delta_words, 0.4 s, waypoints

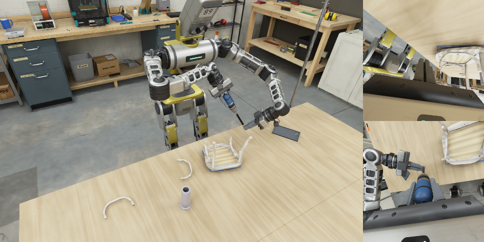R 257 645 1022, 56 82 -11, -80 50 -34, 35. L 367 797 1012, -69 71 15, -22 0 -98, 3. Base. Camera 907, 1 60 80, 100 -2 0

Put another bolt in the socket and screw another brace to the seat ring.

R up 1 tipaway 0 close 10 L up 2 near 2 tipaway 0 open 3 B500500500
